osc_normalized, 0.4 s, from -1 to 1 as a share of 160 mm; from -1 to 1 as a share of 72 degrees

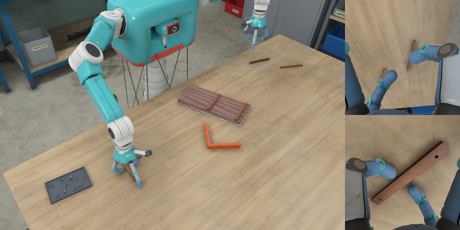R 528 -542 2, 0 0 -100, -11 -99 0, 26, tips 0 -20 111, 96 0 109, 0 20 111, -96 0 109. L 399 330 179, 1 0 -100, -83 -55 0, 27, tips 0 20 111, 96 0 108, 0 -20 111, -96 0 109. Base. Camera 1155 -854 903, -56 48 -68, 65 76 0

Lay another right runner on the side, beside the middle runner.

[0.002, -0.002, -0.025, 0.000, 0.000, 0.000, 0.58, 0.000, 0.000, 0.000, 0.000, 0.000, 0.000, 0.000, 0.000, 0.000, 0.000, 0.000, 0.000, 0.000, 0.000, 0.000, 0.000, 0.000, 0.000, 0.58, 0.000, 0.000, 0.000, 0.000, 0.000, 0.000, 0.000, 0.000, 0.000, 0.000, 0.000, 0.000, 0.000, 0.000, 0.000]
